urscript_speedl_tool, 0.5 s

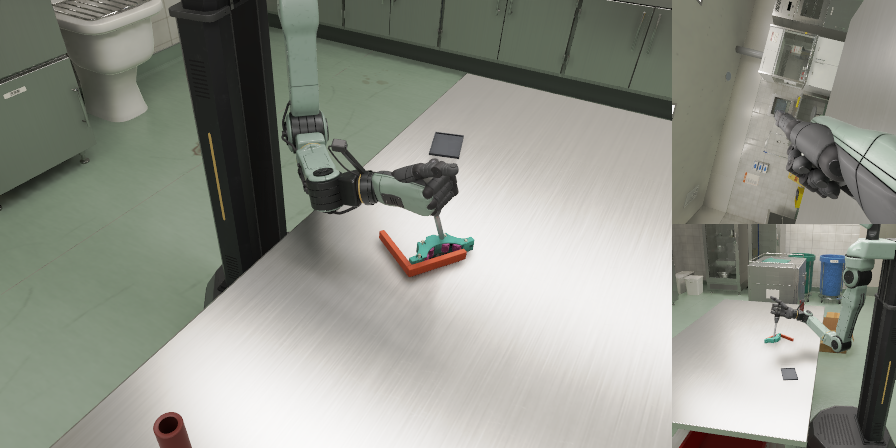R 216 541 856, 85 -38 36, 43 12 -90, 0, tips 80 114 95, 29 41 75, 6 38 73, -15 39 78. Base. Camera 1542, -1 63 78, 100 1 0

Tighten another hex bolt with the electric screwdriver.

speedl(in_tool([-0.003, -0.025, 0.018, 0.11, -0.27, -0.09]), a=5)
rq_move(255)
set_thumb([0.000, 0.000, 0.000])
set_index([0.000, 0.000, 0.000])
set_middle([0.000, 0.000, 0.000])
set_ring([0.000, 0.000, 0.000])
set_base([0.000, 0.000, 0.000])
